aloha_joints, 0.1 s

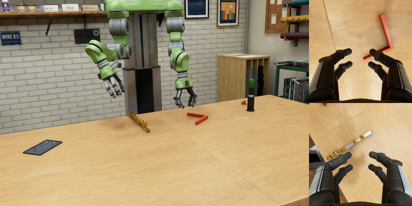R joints 32 -14 97 21 72 -128 50, 507 -335 954, 21 37 -91, 87 -50 0, 41, tips 19 -29 146, 18 29 146, -18 28 147, -18 -29 147. L joints -22 12 42 50 35 -119 -29, 582 19 857, 15 3 -99, 0 100 3, 42, tips 19 29 146, 18 -29 147, -18 -29 146, -18 29 147. Torso joints 713. Base. Camera 1864 -638 1242, -91 34 -25, 36 93 -5
[-0.380, 0.206, 0.740, 0.876, 0.618, -2.074, -0.499, 0.33, 0.019, 0.029, 0.146, 0.018, -0.029, 0.147, -0.018, -0.029, 0.146, -0.018, 0.029, 0.147, 0.551, -0.249, 1.687, 0.361, 1.249, -2.240, 0.870, 0.33, 0.019, -0.029, 0.146, 0.018, 0.029, 0.146, -0.018, 0.028, 0.147, -0.018, -0.029, 0.147, 0.713, 0.000, 0.000, 0.000]

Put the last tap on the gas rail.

[-0.292, 0.114, 0.801, 0.934, 0.669, -2.132, -0.561, 0.33, 0.019, 0.030, 0.146, 0.018, -0.030, 0.147, -0.018, -0.029, 0.146, -0.018, 0.029, 0.147, 0.550, -0.250, 1.687, 0.362, 1.249, -2.239, 0.870, 0.33, 0.019, -0.029, 0.146, 0.018, 0.029, 0.146, -0.018, 0.029, 0.147, -0.018, -0.029, 0.146, 0.713, 0.000, 0.000, 0.000]
